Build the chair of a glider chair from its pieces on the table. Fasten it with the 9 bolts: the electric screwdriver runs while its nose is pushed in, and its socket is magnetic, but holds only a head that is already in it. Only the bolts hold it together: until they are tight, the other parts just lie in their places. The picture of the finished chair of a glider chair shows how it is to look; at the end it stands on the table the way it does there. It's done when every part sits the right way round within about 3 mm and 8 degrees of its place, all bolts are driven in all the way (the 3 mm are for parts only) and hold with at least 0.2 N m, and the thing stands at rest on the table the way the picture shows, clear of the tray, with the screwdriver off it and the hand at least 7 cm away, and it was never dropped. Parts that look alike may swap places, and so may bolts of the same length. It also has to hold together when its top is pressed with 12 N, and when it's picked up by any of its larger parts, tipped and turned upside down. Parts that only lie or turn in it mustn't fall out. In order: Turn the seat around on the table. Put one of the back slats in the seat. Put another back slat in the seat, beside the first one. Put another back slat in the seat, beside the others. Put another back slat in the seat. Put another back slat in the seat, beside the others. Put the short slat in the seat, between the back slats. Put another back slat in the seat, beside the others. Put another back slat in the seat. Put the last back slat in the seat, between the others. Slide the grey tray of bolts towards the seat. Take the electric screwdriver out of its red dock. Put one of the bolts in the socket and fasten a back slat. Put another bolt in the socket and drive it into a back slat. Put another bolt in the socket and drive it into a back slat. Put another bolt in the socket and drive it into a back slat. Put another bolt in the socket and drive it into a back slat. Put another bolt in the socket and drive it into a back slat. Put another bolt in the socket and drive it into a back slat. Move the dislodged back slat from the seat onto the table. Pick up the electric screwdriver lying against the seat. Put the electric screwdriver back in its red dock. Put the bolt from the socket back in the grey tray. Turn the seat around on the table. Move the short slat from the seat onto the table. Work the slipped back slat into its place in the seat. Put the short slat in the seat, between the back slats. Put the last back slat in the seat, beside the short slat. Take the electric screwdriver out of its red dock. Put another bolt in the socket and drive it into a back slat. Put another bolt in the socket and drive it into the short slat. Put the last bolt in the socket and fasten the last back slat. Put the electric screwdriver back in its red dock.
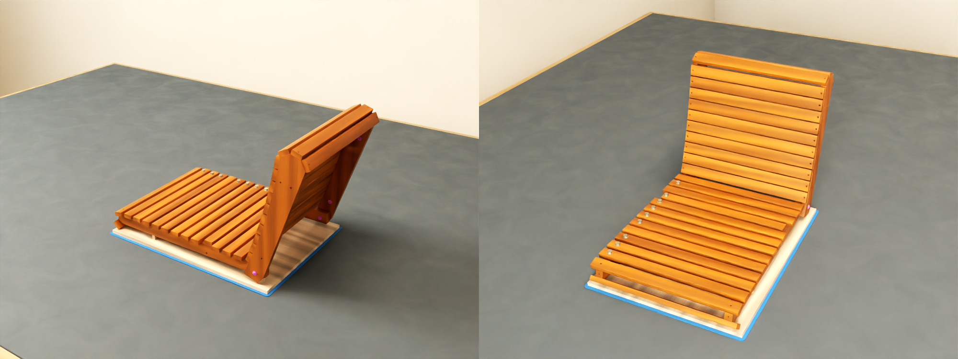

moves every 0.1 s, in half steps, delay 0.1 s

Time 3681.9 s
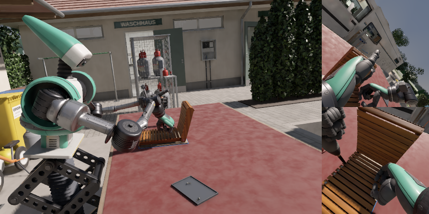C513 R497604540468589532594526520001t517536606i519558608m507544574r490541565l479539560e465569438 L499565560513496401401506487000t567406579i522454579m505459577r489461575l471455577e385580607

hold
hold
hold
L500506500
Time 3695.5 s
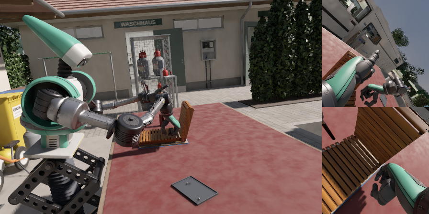C513 R502605523456590499583541539001t517536606i519558608m507544574r490541565l479539560e468563436 L499557561513496401401506487000t567406579i522454579m505459577r489461575l471455577e386576610

R529506402482448524500 L500482500
R528506399489448524500e507478483 L500484500
R526506398496450524500 L498486499
R526508398504452524500 L498488499
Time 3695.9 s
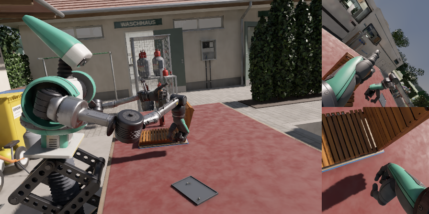C513 R508606499447579470553559561001t517536606i519558608m507544574r490541565l479539560e469557432 L499554561514495401401506486000t567406579i522454579m505459577r489461575l471455577e386575611

R527506396511454524500 L498488499
R526506395517456521500 L500490500
R525506392524458518500 L500492500
R523506391532458514500
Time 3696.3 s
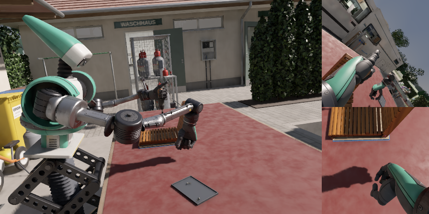C513 R512608481446575462527558577001t517536606i519558608m507544574r490541565l479539560e469557429 L499552561514495401401506486000t567406579i522454579m505459577r489461575l471455577e386574611

R525502389537460510500
R525502389541464503500
R524502394543466497500
R521502399543470492500
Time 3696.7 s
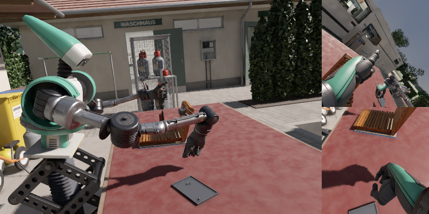C513 R517609459451581469502537593001t517536606i519558608m507544574r490541565l479539560e467557421 L499552561514495401401506486000t567406579i522454579m505459577r489461575l471455577e386574611

R517502408541474489500
R516504417538478486500
R513508429531482485500
R509512442527486484500
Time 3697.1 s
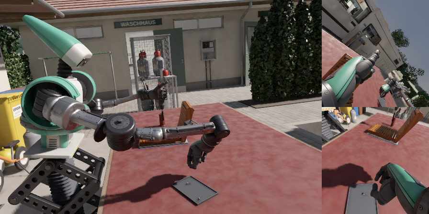C513 R522610442462591486487510599001t517536606i519558608m507544574r490541565l479539560e465557415 L499552561514495401401506486000t567406579i522454579m505459577r489461575l471455577e386574611

R504518457518490488500
R503522478509494494500
R502520494504498498500
R500510500
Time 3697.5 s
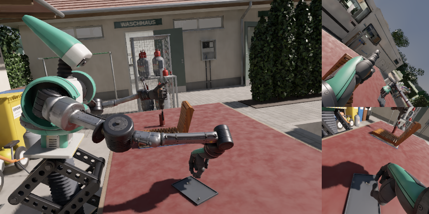C513 R523614435469595494481500598001t517536606i519558608m507544574r490541565l479539560e464557413 L499552561514495401401506486000t567406579i522454579m505459577r489461575l471455577e386574611

hold
hold
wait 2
R500500500
hold
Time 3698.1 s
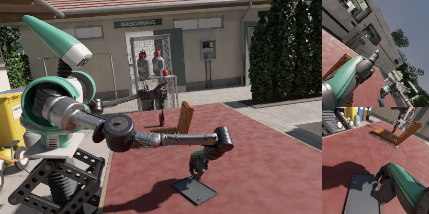C513 R523615435469595494481500598001t517536606i519558608m507544574r490541565l479539560e464557414 L499552561514495401401506486000t567406579i522454579m505459577r489461575l471455577e386574611

hold
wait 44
R498500499
R493502500
R487506498e490504479
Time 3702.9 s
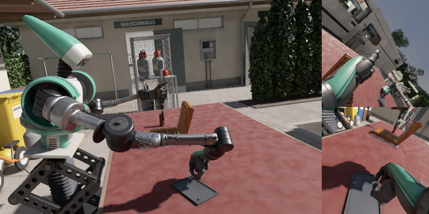C513 R523615435469595494481500598001t517536606i519558608m507544574r490541565l479539560e465557414 L499552561514495401401506486000t567406579i522454579m505459577r489461575l471455577e386574611

R484508499
R485508497
R485514497
R487516498
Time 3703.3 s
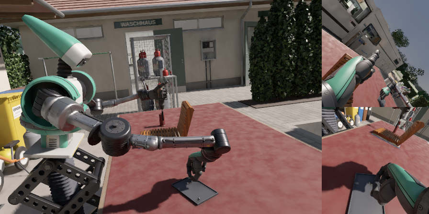C513 R520616434470595494481500598001t517536606i519558608m507544574r490541565l479539560e462559410 L499552561514495401401506486000t567406579i522454579m505459577r489461575l471455577e386574611

R491516499
R497512501
hold
hold
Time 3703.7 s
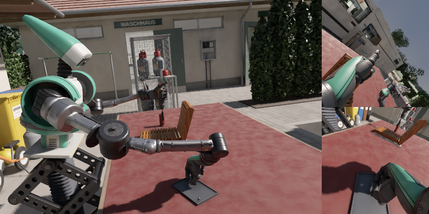C513 R519620434469595494481500598001t517536606i519558608m507544574r490541565l479539560e461561409 L499552561514495401401506486000t567406579i522454579m505459577r489461575l471455577e386574611

R498498499499500502500
hold
hold
R500500500
hold
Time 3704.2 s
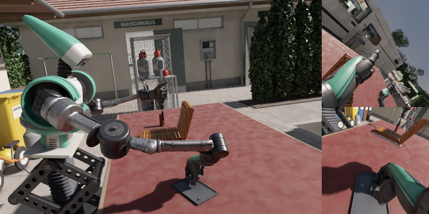C513 R519620434469595494481500598001t517536606i519558608m507544574r490541565l479539560e461560409 L499552561514495401401506486000t567406579i522454579m505459577r489461575l471455577e386574611

hold
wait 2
R498502499
R498504499501500498500
R498506499
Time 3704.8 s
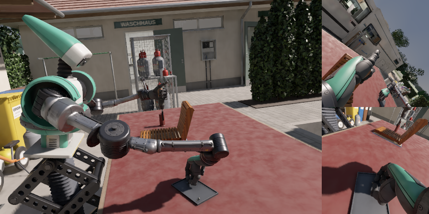C513 R519620434469595494481500598001t517536606i519558608m507544574r490541565l479539560e461561410 L499552561514495401401506486000t567406579i522454579m505459577r489461575l471455577e386574611

R500506500
R500506500
R500504500
R498502499
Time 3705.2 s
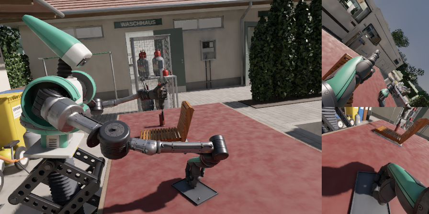C513 R519621434469595494481500598001t517536606i519558608m507544574r490541565l479539560e461561410 L499552561514495401401506486000t567406579i522454579m505459577r489461575l471455577e386574611

R498504499
hold
R500498500
Ri499500500
hold
R498500499
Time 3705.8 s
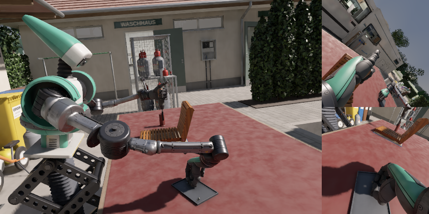C513 R519621434469595494481500598000t517536606i518558608m507544574r490541565l479539560e461561410 L499552561514495401401506486000t567406579i522454579m505459577r489461575l471455577e386574611

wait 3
R500502500
Ri500499500
R498504499t500502499i500497499l500500499
Rt501505498i501495498m500500497r500500497l500500497
